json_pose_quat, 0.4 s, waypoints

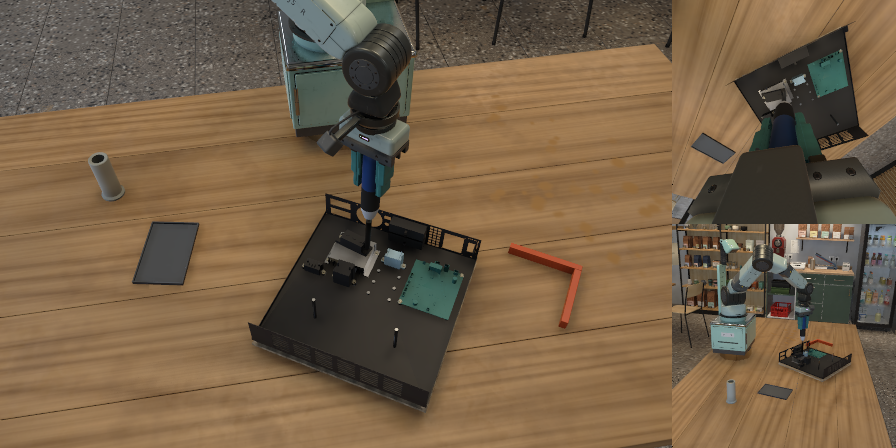R 411 -22 223, 1 -1 -100, 71 70 0, 32. Camera 1050 -164 892, -64 8 -76, 15 99 -2
{"arm": {"position": [0.411, -0.022, 0.223], "rotation": [0.006, 0.386, 0.922, -0.002], "gripper": 0.032}}

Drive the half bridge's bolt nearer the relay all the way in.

{"arm": {"position": [0.414, -0.020, 0.221], "rotation": [0.001, 0.386, 0.922, -0.001], "gripper": 0.022}}
